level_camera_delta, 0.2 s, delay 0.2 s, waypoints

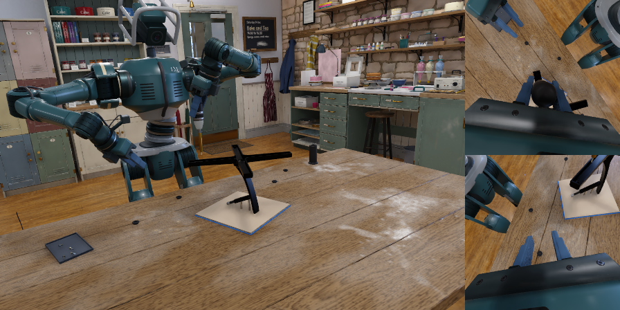R -329 293 998, 39 73 56, 83 -2 -55, 36. L -130 146 1055, -41 90 14, 32 0 95, 34. Base. Camera 515, -2 27 96, 100 6 0

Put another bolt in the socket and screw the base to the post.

R474490483457497529500 L590500500500452500466 B500499500
